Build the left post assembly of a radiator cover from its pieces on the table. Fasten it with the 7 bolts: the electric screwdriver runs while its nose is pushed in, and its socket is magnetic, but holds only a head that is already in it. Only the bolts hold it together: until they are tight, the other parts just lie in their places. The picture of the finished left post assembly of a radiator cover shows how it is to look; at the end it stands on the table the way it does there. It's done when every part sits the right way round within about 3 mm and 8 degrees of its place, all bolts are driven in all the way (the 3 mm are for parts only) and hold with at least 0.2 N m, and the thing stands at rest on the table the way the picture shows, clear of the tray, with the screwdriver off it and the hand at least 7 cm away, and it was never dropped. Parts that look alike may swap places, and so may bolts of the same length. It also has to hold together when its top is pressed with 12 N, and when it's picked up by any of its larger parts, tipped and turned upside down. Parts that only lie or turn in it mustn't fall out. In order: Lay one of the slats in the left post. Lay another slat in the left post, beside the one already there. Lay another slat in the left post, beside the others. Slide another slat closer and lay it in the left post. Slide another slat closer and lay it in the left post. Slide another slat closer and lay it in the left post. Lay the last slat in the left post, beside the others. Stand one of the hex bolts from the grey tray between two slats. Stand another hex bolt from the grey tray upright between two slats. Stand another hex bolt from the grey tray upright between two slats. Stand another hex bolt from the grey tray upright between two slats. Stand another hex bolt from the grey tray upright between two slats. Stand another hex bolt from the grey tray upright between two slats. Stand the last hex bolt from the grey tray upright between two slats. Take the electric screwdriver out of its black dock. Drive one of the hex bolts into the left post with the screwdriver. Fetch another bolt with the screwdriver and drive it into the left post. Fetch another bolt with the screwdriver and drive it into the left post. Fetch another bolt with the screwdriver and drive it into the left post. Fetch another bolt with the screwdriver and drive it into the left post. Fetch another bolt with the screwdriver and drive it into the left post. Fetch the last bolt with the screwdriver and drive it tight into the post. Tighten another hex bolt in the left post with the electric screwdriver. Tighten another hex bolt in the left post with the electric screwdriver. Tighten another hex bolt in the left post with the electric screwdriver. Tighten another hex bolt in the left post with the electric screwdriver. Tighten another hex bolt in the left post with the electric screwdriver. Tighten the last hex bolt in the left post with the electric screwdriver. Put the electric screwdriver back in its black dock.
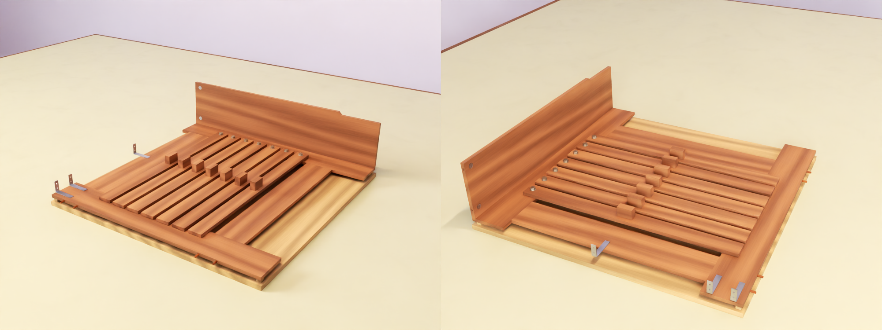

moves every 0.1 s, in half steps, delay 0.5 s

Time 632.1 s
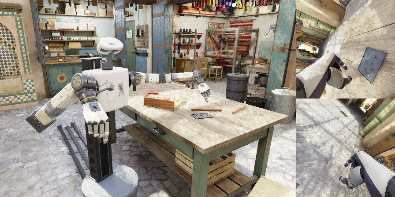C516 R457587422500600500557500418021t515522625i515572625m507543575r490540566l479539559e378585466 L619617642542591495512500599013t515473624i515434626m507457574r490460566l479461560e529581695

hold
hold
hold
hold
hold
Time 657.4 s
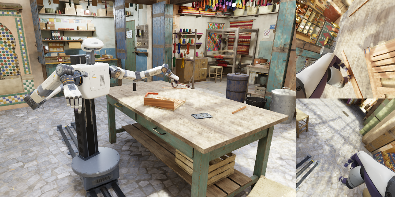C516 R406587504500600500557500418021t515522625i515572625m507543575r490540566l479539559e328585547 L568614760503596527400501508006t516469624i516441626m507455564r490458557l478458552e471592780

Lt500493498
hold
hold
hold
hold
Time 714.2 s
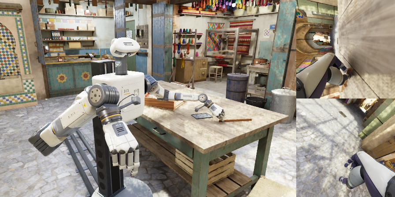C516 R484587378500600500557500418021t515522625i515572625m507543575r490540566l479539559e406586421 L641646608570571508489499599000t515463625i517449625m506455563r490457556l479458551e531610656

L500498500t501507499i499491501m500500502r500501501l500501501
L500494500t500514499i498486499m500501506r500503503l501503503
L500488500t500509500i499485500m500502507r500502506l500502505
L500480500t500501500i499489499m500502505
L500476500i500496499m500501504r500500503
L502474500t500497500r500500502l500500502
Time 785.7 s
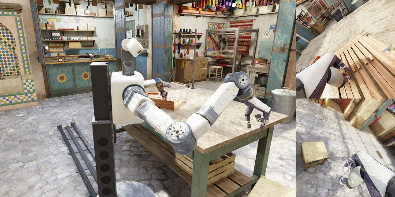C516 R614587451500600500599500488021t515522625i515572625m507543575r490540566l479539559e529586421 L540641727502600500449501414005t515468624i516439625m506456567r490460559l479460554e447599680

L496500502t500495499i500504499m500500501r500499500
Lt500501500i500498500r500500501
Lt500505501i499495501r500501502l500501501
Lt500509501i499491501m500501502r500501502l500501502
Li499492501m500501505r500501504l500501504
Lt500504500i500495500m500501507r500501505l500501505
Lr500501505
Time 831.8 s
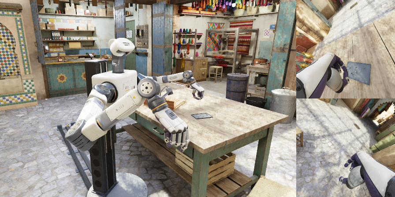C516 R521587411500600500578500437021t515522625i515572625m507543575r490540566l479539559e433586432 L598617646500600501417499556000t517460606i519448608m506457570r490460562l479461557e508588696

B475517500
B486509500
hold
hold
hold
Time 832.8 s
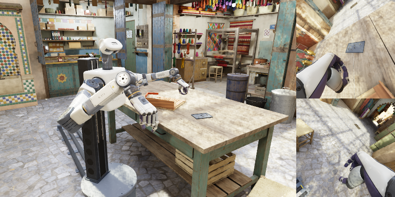C516 R499587445500600500577500437021t515522625i515572625m507543575r490540566l479539559e412586466 L577616680500600500417500556000t517460606i519448608m506457570r490460562l479461557e487589730

hold
hold
hold
hold
hold
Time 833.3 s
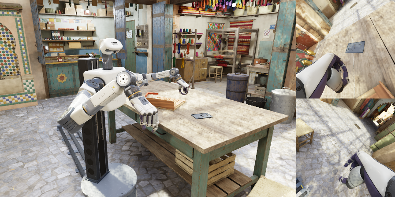C516 R499587446500600500577500437021t515522625i515572625m507543575r490540566l479539559e412586466 L577616680500600500417500556000t517460606i519448608m506457570r490460562l479461557e487589729

hold
L500502506
L497506522
L494512544500498500500
L489520568
L486524585500498500500
L485526595500496500500
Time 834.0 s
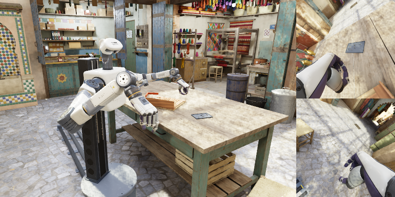C516 R499587446500600500577500437021t515522625i515572625m507543575r490540566l479539559e412586466 L577617680500600500417500556000t517460606i519448608m506457570r490460562l479461557e487589730

L487526598
L485526595e474518499
L485526595502498502500
L485526597502496502500
L488530594
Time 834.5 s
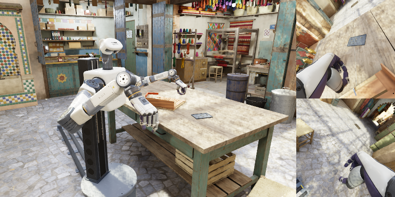C516 R499587446500600500577500437021t515522625i515572625m507543575r490540566l479539559e412586466 L575621696500600500416500554000t517460606i519448608m506457570r490460562l479461557e482597729

L488532588502498500500
L488536574502498500500
L492542550
L497546528500498500500
L500540510
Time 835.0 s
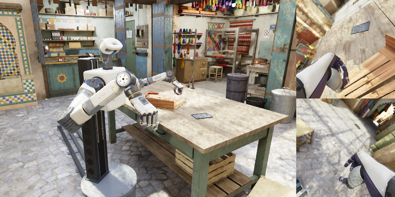C516 R499587446500600500577500437021t515522625i515572625m507543575r490540566l479539559e412586466 L571628721499600500415499552000t517460606i519448608m506457570r490460562l479461557e476602728

L502528502
L502514500
hold
hold
hold
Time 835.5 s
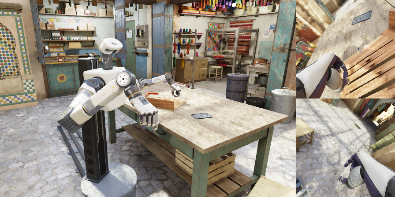C516 R499587446500600500577500437021t515522625i515572625m507543575r490540566l479539559e412586466 L569638735499600500414499551000t517460606i519448608m506457570r490460562l479461557e474605727

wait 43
L500508500
L502514500
L502518502
L502516500
L500514500
L500508500
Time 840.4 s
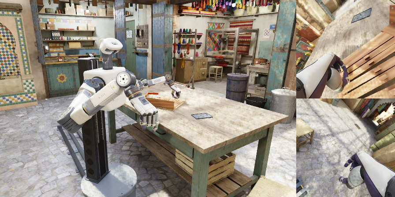C516 R499587446500600500577500437021t515522625i515572625m507543575r490540566l479539559e412586466 L569641735499600500414499551000t517460606i519448608m506457570r490460562l479461557e474606727

L500506500
L500504500
hold
hold
L500500500
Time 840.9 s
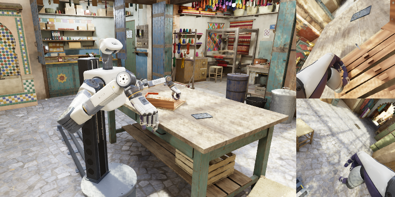C516 R499587446500600500577500437021t515522625i515572625m507543575r490540566l479539559e412586466 L569645735499600500414499551000t517460606i519448608m506457570r490460562l479461557e474607726

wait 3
Li500501499
Lt500499500i500501500
Lt500502500i500498500
Lt500504500i500496500
Lt500506500i499495500
Lt500503500i499495500m500500502r500500502l500500501
Ll500500502
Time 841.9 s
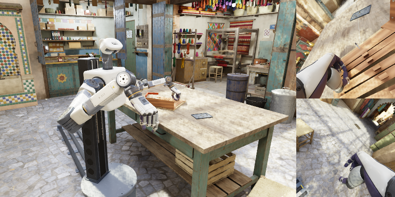C516 R499587446500600500577500437021t515522625i515572625m507543575r490540566l479539559e412586466 L569646735499600500414499551000t518460606i519448608m506457570r490460562l479461557e474608726

Lm500500502r500500502
Lm500500502r500500502l500500502
hold
hold
L500496500e496494506
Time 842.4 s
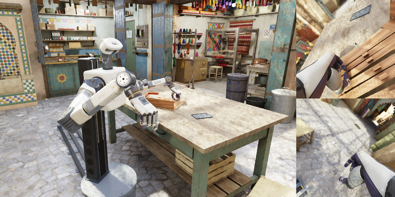C516 R499587446500600500577500437021t515522625i515572625m507543575r490540566l479539559e412586466 L569646735499600500414499551001t517465606i518442608m506457571r490460563l479461557e474608726

L500490500
L502480502
L504472506
L507464512
L511464519
L515466521
L511476519
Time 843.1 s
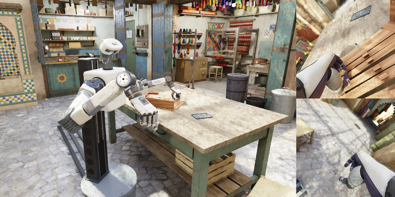C516 R499587446500600500577500437021t515522625i515572625m507543575r490540566l479539559e412586466 L569644735499600500414499551001t517465606i518441608m506457574r490460566l479461559e474607727

L506488510
hold
hold
hold
hold
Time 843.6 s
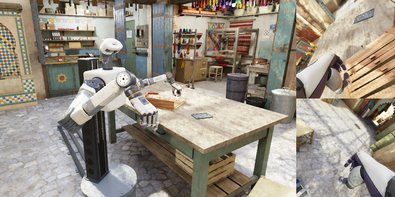C516 R499587446500600500577500437021t515522625i515572625m507543575r490540566l479539559e412586466 L572636739499600500414499551001t517465606i518441608m506457574r490460566l479461559e477602728

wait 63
L500508500t500495500i501505500
L500524498
L500536498i501505500
L500536498i500505500
L500530498t500498500
L498524498t500497500
L498518498t500499499i500503498
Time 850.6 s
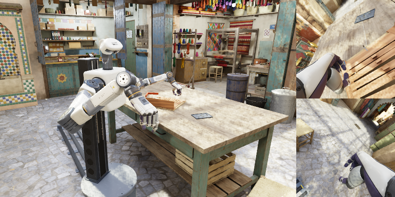C516 R499587446500600500577500437021t515522625i515572625m507543575r490540566l479539559e412586466 L572635740499600500414499551000t517464606i518442608m506457574r490460566l479461559e479601728

L498510498t501496497i501505496m500500498r500500498l500500498
L498504496m500500497r500500497l501500497
L496502494m500500497r500500497
L494502492i501504498m500500497r500500497l501500497
L494500492m500500497r500500497
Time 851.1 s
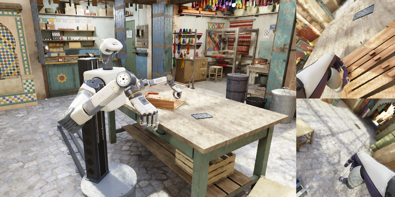C516 R499587446500600500577500437021t515522625i515572625m507543575r490540566l479539559e412586466 L572644739499600500414499551000t517460607i519448609m506457574r490460566l479461559e478604727

L494500494m500500497r500500497l500500498
L496500494m500500497r500500497l500499498
L496500492t500496498m500500497r500499498
L496500492m500499498r500499498l500499499
L494500494m500499498r500499499l500499499
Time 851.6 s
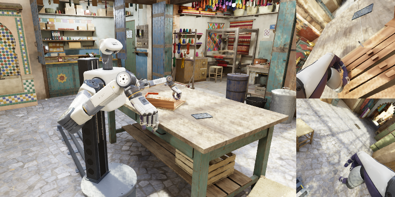C516 R499587446500600500577500437021t515522625i515572625m507543575r490540566l479539559e412586466 L571645738499600500414499551000t518460606i519449607m507457570r490460562l479461556e477606727

L496500496r500499499
L498498496
L500494498
L500486500r499499499
L500478504e500486506
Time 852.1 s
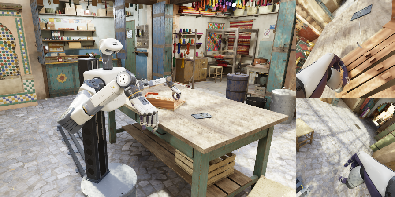C516 R499587446500600500577500437021t515522625i515572625m507543575r490540566l479539559e412586466 L570645736499600500414499551000t518460606i520449608m507456566r490459559l479460553e475607727

L504470508
L509464512
L513462517
L513468521
L509478518
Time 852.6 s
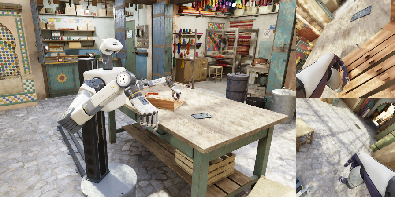C516 R499587446500600500577500437021t515522625i515572625m507543575r490540566l479539559e412586466 L570644735499600500414499551000t518460606i520449608m507456564r490458558l479459552e474607727

L506488510
hold
hold
hold
hold
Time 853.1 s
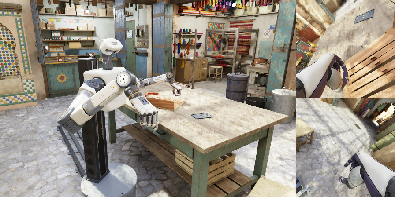C516 R499587446500600500577500437021t515522625i515572625m507543575r490540566l479539559e412586466 L572635739499600500414499551000t518460606i520449608m507456564r490458557l479459552e478601728

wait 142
L500490500
L500470500
L500448496
L500432490500500498500
L499428474498500496500
L500436454496502494500
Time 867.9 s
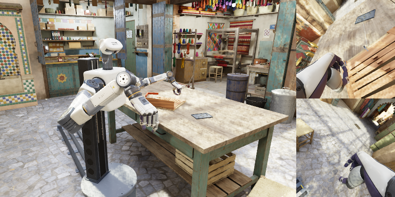C516 R499587446500600500577500437021t515522625i515572625m507543575r490540566l479539559e412586466 L572634740499600500414499551000t518460606i520449608m507456564r490458557l479459552e479600729

L501446432494502490500e490506500
L502456418493502488500
L500462410491502488500
L500464408491502488500
L500462408491502488500
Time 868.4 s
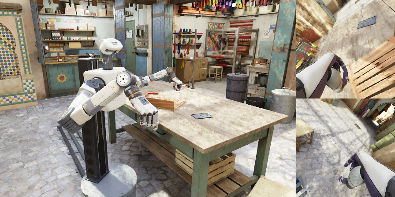C516 R499587446500600500577500437021t515522625i515572625m507543575r490540566l479539559e412586466 L572621738501600500414501551000t518460606i520449608m507456564r490458557l479459552e480597729

L500462410491502488500
L500462408491502488500e500506498
L500462408491504486500
L500462408491504486500
L500462410491502488500
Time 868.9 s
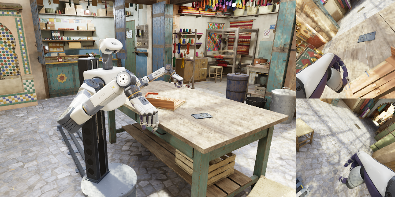C516 R499587446500600500577500437021t515522625i515572625m507543575r490540566l479539559e412586466 L573609716511599494415513552000t518460606i520449608m507456564r490458557l479459552e478601728

L500462410491502488500
L500464410491502488500e512486503
L502468416491502488500
L502472426492502490500
L501478442494502492500
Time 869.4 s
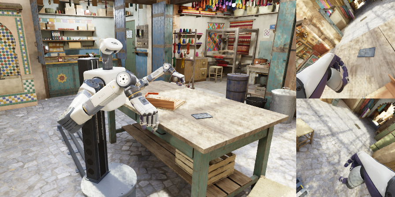C516 R499587446500600500577500437021t515522625i515572625m507543575r490540566l479539559e412586466 L574599692523596486419527552000t518460606i520449608m507456564r490458557l479459552e478603727

L500484458496502494500
L499492476496502496500
hold
hold
hold
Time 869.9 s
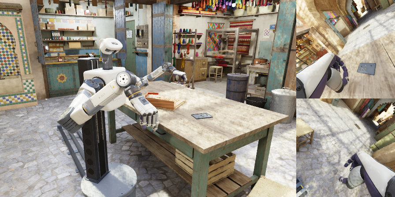C516 R499587446500600500577500437021t515522625i515572625m507543575r490540566l479539559e412586466 L575589670533592479423539551000t518460606i520449608m507456564r490458557l479459552e482599728

hold
hold
hold
B499501503
B498502511
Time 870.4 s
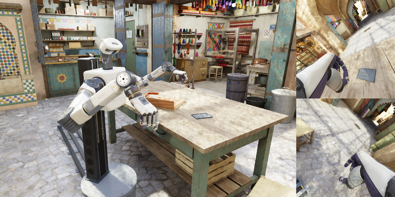C516 R499587446500600500577500437021t515522625i515572625m507543575r490540566l479539559e412586466 L575587664535591477425542551000t518460606i520449608m507456564r490458557l479459552e484598728

B495503520
B493505529
L500498502 B491507537
B489508545
B487510553
B486512560
B485515567
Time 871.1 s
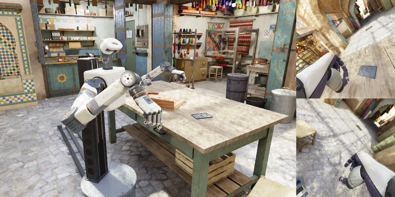C516 R505587450500600500580500440021t515522625i515572625m507543575r490540566l479539559e416586467 L571587672536591478423542548000t518460606i520449608m507456564r490458557l479459552e479598731

B484517571
B483519575
B484520578
B485522580
B486524581
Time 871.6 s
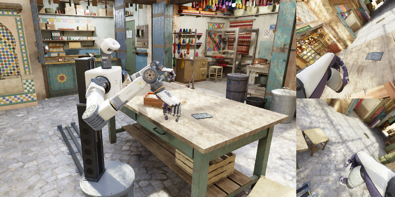C516 R529587477500600500590500456021t515522625i515572625m507543575r490540566l479539559e437586475 L552587707540591486415542532000t518460606i520449608m507456564r490458557l479459552e453598747

B487525583
B489525581
B491525580
L500500498 B493524576
B494523574
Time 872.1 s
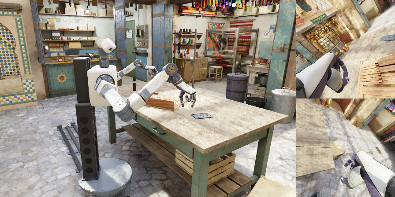C516 R557587529500600500599500484021t515522625i515572625m507543575r490540566l479539559e468586499 L513587755542591497410542506000t518460606i520449608m507456564r490458557l479459552e407598764

B496521569
B498520563
B499517556
B499515550
B500512541
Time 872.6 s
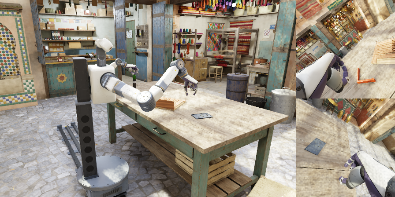C516 R572587591500600500599500514021t515522625i515572625m507543575r490540566l479539559e496586536 L463587794541591510412542479000t518460606i520449608m507456564r490458557l479459552e359598770

B501510533
B501508525
B500505516
hold
hold
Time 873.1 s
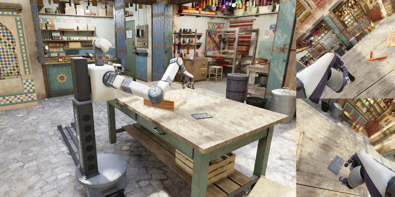C516 R574587638500600500594500535021t515522625i515572625m507543575r490540566l479539559e512586570 L423587813538591519418542461000t518460606i520449608m507456564r490458557l479459552e324598766

hold
hold
hold
hold
hold
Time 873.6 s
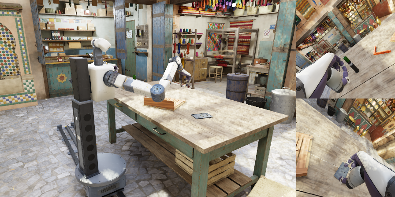C516 R572587652500600500591500541021t515522625i515572625m507543575r490540566l479539559e516586583 L411587817537591521421542455000t518460606i520449608m507456564r490458557l479459552e313598763

hold
hold
hold
hold
hold
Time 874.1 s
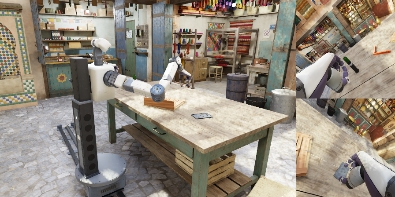C516 R573587651500600500591500541021t515522625i515572625m507543575r490540566l479539559e516586582 L411587816537591521421542456000t518460606i520449608m507456564r490458557l479459552e313598764

hold
Rt500496500i500505501
Rt500487502i500512502
Rt500476500i500525500
Rt501473498i501525498
hold
Rt500489498i500508498
Rt500495499i500505499
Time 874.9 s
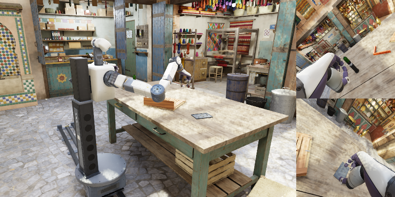C516 R573587651500600500591500541025t515520625i515575626m507543575r490540566l479539559e516586582 L411587816537591521421542456000t518460606i520449608m507456564r490458557l479459552e313598764

Rt500497499
hold
Rt500499500
hold
hold
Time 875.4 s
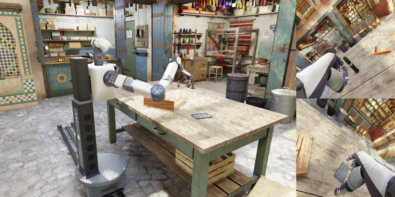C516 R573587651500600500591500541069t515490623i515603624m507543575r490540566l479539559e516586582 L411587816537591521421542456000t518460606i520449608m507456564r490458557l479459552e313598764

R504506498t500510501i500495501
R514516495t500512501
R527530487500498500500t500513501i500488501
R539546482500496500500t500511496
R549558478500496500500t500512489i500495498
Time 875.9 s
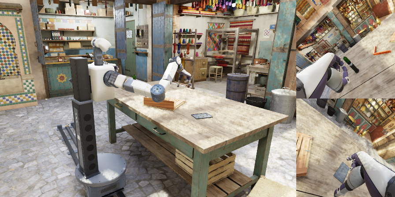C516 R573587651500600500591500541072t515487623i515604624m507543575r490540566l479539559e516586582 L411587816537591521421542456000t518460606i520449608m507456564r490458557l479459552e313598764

R557568475500496500500t501513483i500494490
R563574471500496500500t501509486i500490484
R566578469500496500500t501512492i501490484
R568578469500496500500t501510498i501490491
R567580471500496498500t501512500i501490497
